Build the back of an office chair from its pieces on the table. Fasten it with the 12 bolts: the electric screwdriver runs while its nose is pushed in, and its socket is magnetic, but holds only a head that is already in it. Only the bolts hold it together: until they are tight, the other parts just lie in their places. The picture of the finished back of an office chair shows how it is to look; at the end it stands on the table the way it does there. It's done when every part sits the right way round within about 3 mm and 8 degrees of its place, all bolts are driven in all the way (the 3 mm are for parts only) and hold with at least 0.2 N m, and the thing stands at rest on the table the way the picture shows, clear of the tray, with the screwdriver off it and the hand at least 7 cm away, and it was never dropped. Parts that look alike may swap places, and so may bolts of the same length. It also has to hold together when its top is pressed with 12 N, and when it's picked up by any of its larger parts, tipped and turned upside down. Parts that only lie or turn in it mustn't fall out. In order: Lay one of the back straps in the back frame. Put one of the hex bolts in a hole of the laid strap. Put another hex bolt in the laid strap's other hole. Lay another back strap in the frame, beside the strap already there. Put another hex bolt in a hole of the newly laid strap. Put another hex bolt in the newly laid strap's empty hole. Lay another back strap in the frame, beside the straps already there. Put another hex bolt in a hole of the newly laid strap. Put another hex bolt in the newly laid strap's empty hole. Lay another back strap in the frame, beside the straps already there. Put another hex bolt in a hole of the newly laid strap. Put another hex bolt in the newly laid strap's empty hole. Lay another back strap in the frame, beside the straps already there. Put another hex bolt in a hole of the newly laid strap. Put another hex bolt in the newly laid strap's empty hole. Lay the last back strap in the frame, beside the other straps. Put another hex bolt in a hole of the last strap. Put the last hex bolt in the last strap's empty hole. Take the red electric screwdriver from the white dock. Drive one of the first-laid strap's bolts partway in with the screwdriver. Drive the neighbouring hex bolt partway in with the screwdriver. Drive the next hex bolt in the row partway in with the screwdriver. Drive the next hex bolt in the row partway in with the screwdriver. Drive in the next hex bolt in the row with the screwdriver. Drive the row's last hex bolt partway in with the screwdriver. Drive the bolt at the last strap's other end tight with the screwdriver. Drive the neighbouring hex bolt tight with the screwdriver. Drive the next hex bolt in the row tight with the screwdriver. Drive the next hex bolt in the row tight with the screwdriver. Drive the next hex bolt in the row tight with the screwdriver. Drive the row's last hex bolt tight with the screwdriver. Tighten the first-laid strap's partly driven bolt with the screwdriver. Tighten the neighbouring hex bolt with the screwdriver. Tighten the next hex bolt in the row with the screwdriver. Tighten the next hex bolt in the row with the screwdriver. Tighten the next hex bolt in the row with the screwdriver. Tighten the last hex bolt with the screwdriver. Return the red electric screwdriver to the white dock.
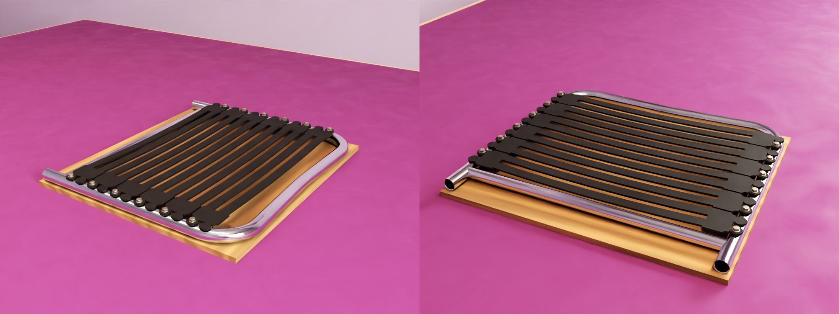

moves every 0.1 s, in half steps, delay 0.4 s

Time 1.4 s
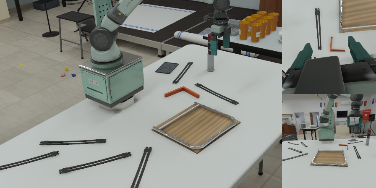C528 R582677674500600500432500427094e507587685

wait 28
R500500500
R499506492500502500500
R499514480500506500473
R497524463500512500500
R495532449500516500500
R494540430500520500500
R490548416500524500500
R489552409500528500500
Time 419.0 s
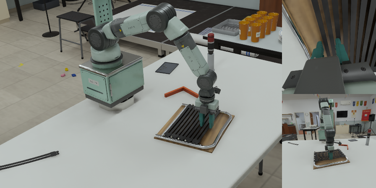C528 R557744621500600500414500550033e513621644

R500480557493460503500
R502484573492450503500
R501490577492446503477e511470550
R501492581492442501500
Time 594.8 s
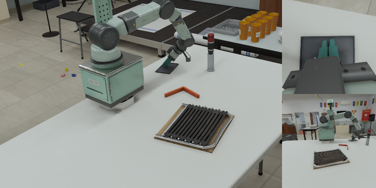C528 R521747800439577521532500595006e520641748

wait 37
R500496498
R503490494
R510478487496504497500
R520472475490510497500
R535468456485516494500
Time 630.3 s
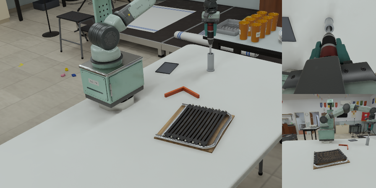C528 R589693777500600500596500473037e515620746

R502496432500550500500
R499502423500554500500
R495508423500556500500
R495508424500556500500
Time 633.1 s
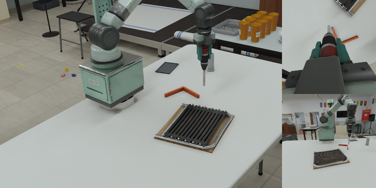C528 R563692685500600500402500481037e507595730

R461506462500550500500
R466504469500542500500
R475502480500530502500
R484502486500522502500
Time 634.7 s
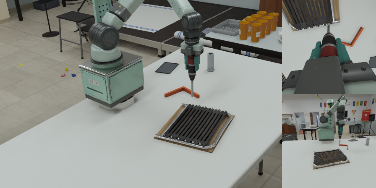C528 R548695669499600500413499550037e509596728

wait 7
R504502501
R516516500499500508500
R528534500500500516500
R532550501501500522500e555562486
R526548502501502520500
R514530500500502512500
R506512501
R502500500500500500500
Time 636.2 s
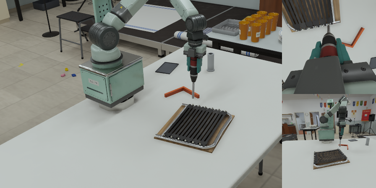C528 R551699669493600500413494550037e514602728

hold
hold
hold
hold
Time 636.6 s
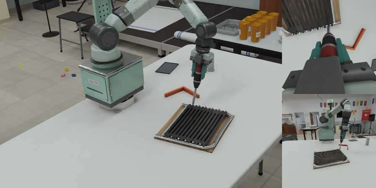C528 R555706669483599500415486551037e520610726

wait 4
Re497492493
R498498502498500500500
Re495488495
hold
hold
hold
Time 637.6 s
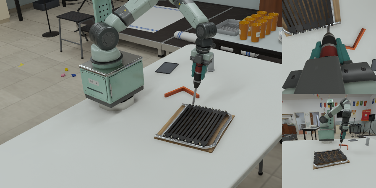C528 R555706669483599500415486551037e520609726

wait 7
R500504500e501496494
R500508500
R500508500e501494490
hold
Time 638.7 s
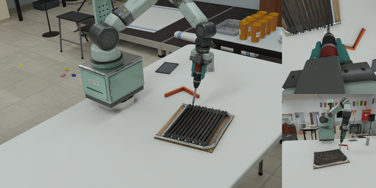C528 R554706669484599499415486551037e519608725

hold
hold
hold
hold
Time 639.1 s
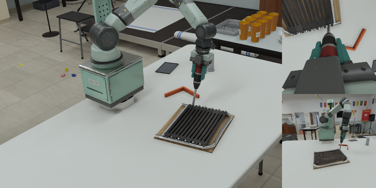C528 R555707669484599499415486551037e519607723

R498502500500500498500
R492500499501500492500
R484498500502500484500
R476496499501500478500e466446483
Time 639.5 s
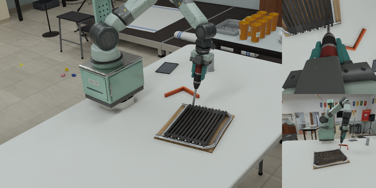C528 R555707669484599499415486551037e519607723

R474496500501500480500
R478496499500500486500
R488498500499500492500
hold
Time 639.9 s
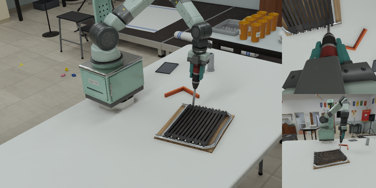C528 R551707669493600500414494550037e515600722

hold
hold
hold
hold
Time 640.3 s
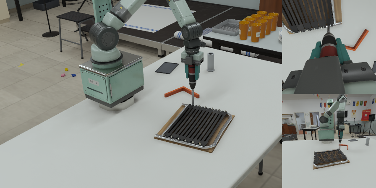C528 R548707669500600500414500550037e512596720

hold
hold
hold
hold
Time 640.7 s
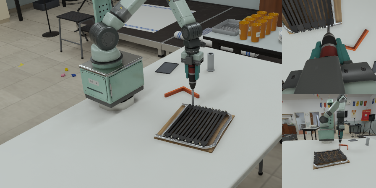C528 R548707669500600500414500550037e512595720

hold
hold
hold
hold
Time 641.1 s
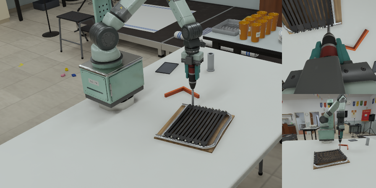C528 R548707669500600500414500550037e512596720

hold
hold
R500500500
R500506500e502496488
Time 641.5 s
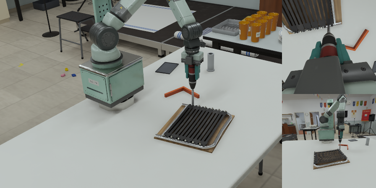C528 R548707669500600500414500550037e512596720

R500510500
hold
R500506500
hold
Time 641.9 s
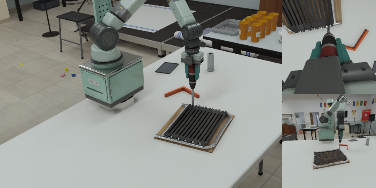C528 R548707669500600500414500550037e512595719

hold
hold
hold
hold
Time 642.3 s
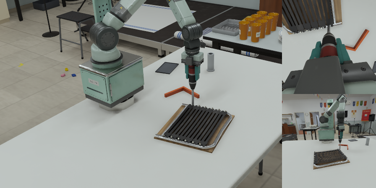C528 R548707669500600500414500551037e512595719

hold
hold
hold
hold
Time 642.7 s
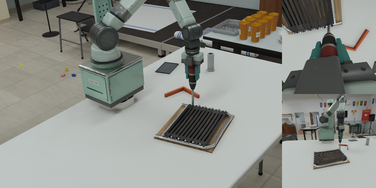C528 R548707669500600500414500550037e512595719

hold
hold
hold
hold
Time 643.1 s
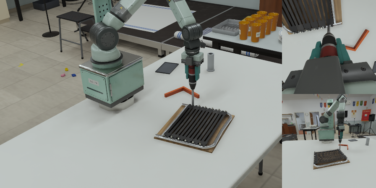C528 R548707669500600500414500550037e512595719

hold
hold
hold
hold
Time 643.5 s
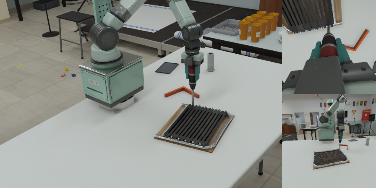C528 R548708669500600500414500550037e512595719

hold
hold
hold
hold
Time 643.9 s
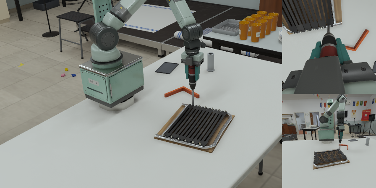C528 R548708669500600500414500551037e512595719

hold
hold
R500498500500496500500e497494493
R500492500500490500500
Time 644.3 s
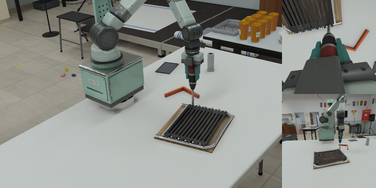C528 R548708669500600500414500551037e512595719

R500488500500486500500e490486488
R500488500
hold
hold
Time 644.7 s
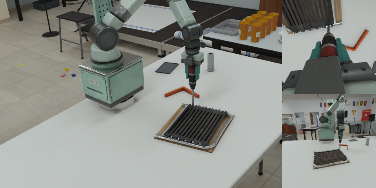C528 R548707669500600500413500549037e512595718

hold
hold
hold
hold
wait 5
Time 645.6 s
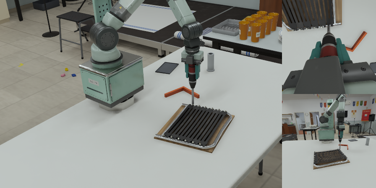C528 R548706669500600500410500544037e510593717

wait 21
R502494500
R504488501498500500500
R508480503496500501500
R513476506493502503500
R525472510489506505500
R531470510485506504500
R533470513485506504500
R529474510487506504500
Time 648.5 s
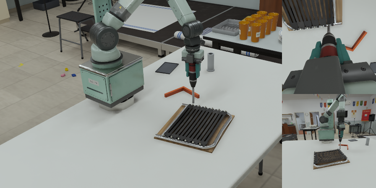C528 R549704669499600499410500544037e510592718

R523482507490504503500
R516488504494502501500
R508494503496502501500
hold
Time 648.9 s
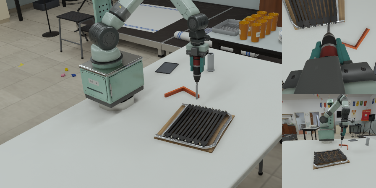C528 R556697672496599488413502549037e509596728

hold
hold
hold
hold
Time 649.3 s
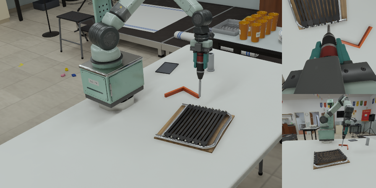C528 R559696673494599484413503550037e509598730

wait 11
R500504500
R501530496
R497558490
R495558489e525520483
R497528495
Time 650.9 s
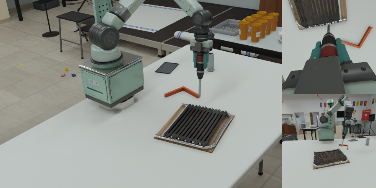C528 R559696673494599484414503550037e510598730

R498506500
hold
hold
hold
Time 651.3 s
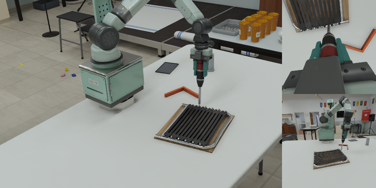C528 R558706671494599484414503550037e514602728

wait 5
R500500500
R500506500
R500510500e503500490
R500508500
hold
hold
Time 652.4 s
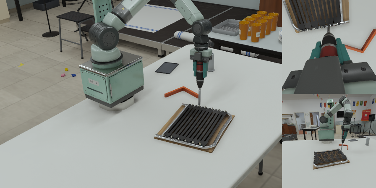C528 R558706671494599484413503550037e514602728

hold
hold
hold
R499504496504500499500
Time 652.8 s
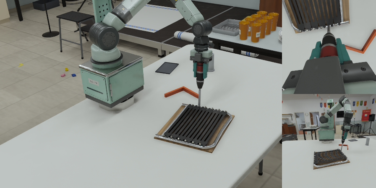C528 R558708671494598484414503550037e514602727

R494502487510500497500
R491500477517500494500
R490496472521500493500e501470425
R490496474519500493500
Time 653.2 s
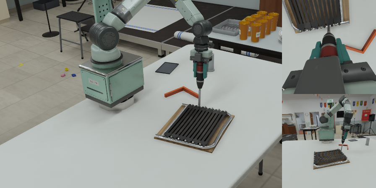C528 R558708671494598484414503550037e514602727

R492496483511500495500
R497498493504500499500
hold
R500498500500500500500
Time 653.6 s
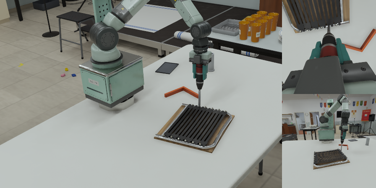C528 R556707666498600496414500550037e514596713

hold
hold
hold
hold
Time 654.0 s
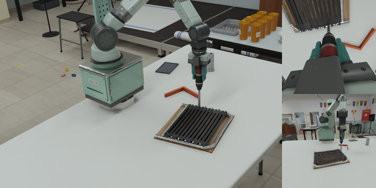C528 R556707665500600500413500550037e514595711

hold
hold
hold
hold
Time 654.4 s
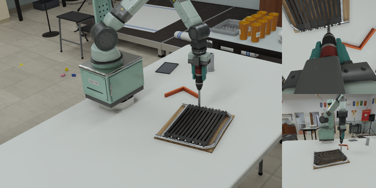C528 R556707665500600500413500550037e514595711

hold
hold
hold
hold
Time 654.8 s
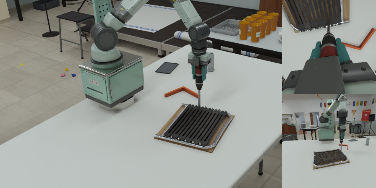C528 R556707665500600500413500550037e514595711

hold
hold
hold
hold
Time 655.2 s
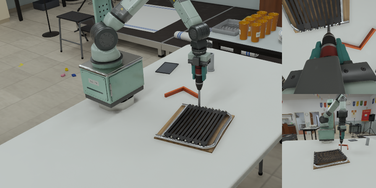C528 R556707665500600500413500550037e514595711

hold
hold
R500502500
R500508500e501500490
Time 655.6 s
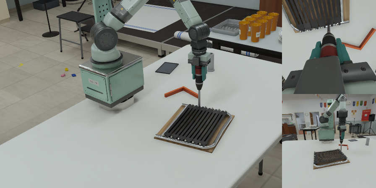C528 R556707665500600500413500550037e514595711

R500512500
hold
hold
hold
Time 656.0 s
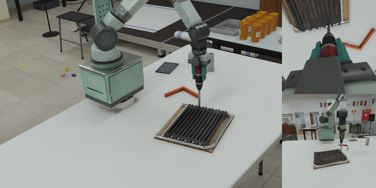C528 R556707665500600500413500550037e514595711

hold
hold
hold
hold
